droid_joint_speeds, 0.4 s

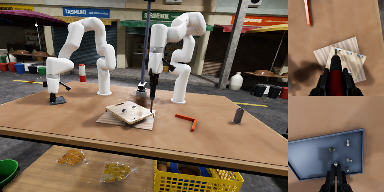R joints -31 7 -8 151 -5 15 -158, 361 -583 30, 8 -11 -99, 83 55 0, 4. L joints 40 -7 -10 123 -2 63 100, 440 119 236, 1 0 -100, 93 -36 1, 29. Camera 1171 141 391, -94 -9 -32, -12 99 7

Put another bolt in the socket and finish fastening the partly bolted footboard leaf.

[0.00, 0.01, 0.00, 0.00, 0.00, -0.01, 0.00, 1.00, 0.00, 0.01, 0.00, 0.01, 0.00, -0.02, 0.00, 0.83]
